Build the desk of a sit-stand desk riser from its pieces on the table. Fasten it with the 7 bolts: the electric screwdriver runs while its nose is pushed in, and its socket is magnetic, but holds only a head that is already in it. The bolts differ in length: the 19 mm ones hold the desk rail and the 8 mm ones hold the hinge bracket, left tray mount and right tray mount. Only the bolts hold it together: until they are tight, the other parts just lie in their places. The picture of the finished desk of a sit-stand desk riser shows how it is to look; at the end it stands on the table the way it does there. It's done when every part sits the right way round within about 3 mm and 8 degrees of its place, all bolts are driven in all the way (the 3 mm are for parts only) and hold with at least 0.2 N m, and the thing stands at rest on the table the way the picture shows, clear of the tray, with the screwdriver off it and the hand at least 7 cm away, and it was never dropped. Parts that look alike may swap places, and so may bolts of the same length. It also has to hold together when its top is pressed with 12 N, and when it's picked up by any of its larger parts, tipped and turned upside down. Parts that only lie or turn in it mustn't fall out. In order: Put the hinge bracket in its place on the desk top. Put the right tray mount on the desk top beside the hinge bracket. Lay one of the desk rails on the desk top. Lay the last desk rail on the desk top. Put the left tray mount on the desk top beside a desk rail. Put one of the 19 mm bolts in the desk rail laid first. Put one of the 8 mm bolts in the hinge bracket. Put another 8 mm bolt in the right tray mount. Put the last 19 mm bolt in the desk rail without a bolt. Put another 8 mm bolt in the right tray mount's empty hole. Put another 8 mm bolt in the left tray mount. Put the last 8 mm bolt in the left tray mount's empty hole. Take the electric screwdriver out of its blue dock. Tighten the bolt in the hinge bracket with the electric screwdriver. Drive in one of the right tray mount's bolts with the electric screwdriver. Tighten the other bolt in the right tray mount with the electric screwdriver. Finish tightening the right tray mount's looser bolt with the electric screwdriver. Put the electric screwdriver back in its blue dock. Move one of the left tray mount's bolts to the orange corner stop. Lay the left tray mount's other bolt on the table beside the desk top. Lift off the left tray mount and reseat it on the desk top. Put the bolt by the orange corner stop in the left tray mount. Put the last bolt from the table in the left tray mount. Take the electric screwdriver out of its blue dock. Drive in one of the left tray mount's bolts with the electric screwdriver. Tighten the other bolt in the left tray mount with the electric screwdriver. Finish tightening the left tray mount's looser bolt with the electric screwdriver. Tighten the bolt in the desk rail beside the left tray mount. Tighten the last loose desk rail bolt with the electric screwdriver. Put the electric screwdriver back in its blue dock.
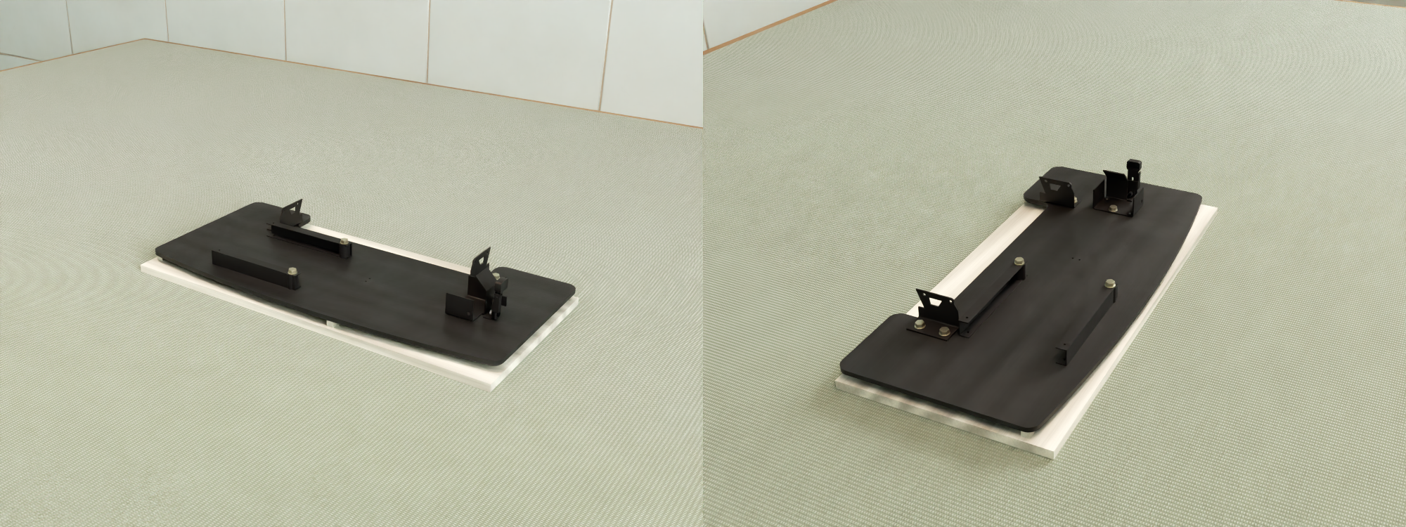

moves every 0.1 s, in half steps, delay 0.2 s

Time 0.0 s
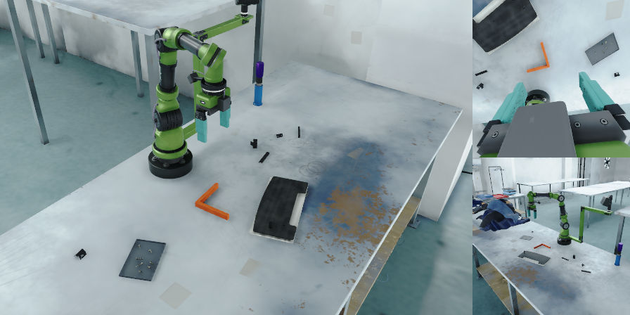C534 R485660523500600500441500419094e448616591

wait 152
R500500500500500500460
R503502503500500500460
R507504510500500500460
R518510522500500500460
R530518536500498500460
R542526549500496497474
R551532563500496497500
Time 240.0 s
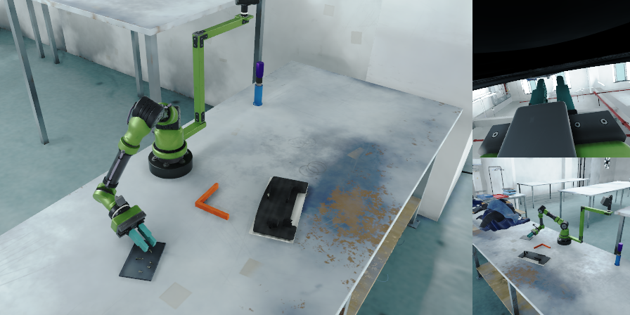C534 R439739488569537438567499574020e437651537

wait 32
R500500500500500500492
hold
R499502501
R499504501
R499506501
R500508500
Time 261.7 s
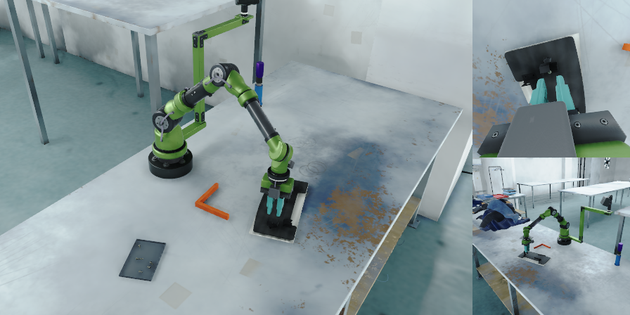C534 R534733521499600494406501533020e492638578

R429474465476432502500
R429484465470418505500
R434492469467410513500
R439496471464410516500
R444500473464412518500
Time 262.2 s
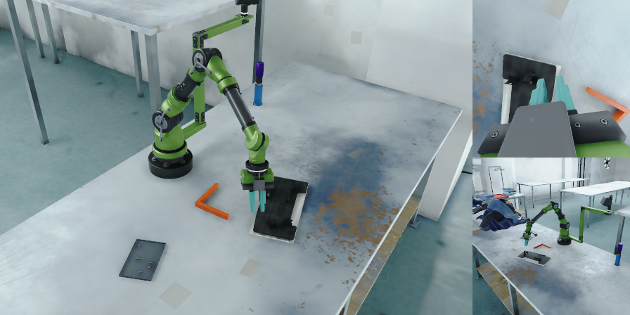C534 R517724513505597477402501481020e477627580

R444500473463414523500
R444500473461416527500
R444500473462416530500
R442500471460418531500
R441500470459420533500
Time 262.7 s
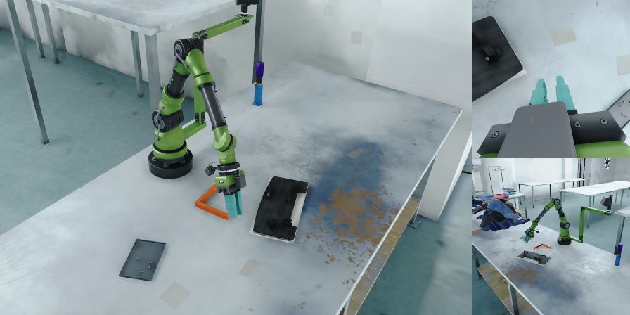C534 R501724505518586453451466420020e463621581

R441498470456422536500
R441498470455424537500
R441500470455426540500
R438500470452428540500
R436500469449428540500
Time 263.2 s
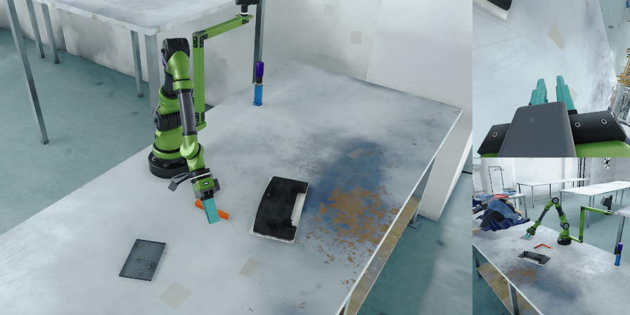C534 R485724497533573440531431434020e455620577

R435498467448430542500
R436498469446434540500
R435500470444438541500
R434506469444442541500
R432510465443448538500
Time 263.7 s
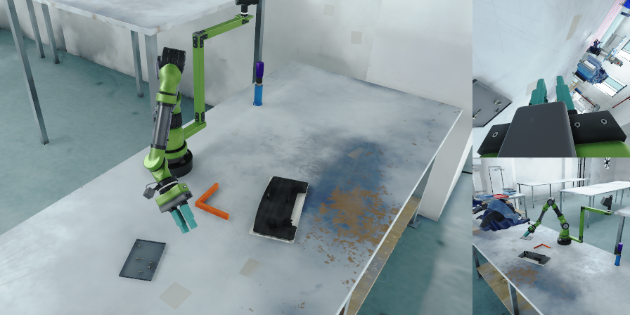C534 R467724489550559436580440508020e453625566

R429516465449454532500
R429526465454462529500
R438542470465474520500
R455558478478486512500
R474552487489494506500
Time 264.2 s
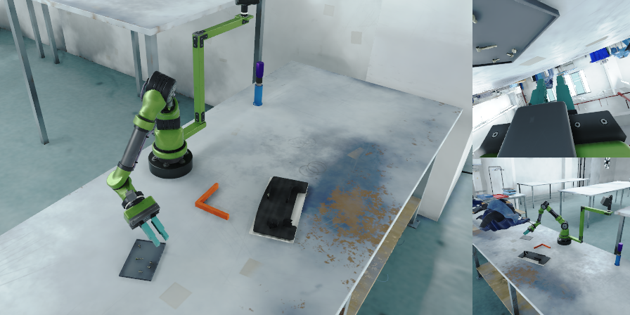C534 R448728480563546437575488565020e445638547

R491536495496498502500
R499520499
R501510501
R500504500
hold
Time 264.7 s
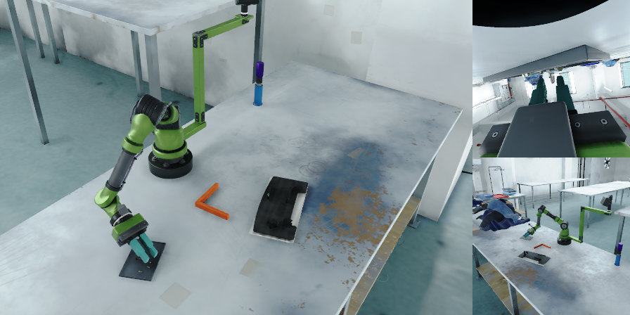C534 R441739477565542437570499571020e439650537

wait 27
R500500500500500500492
R500502500
hold
hold
hold
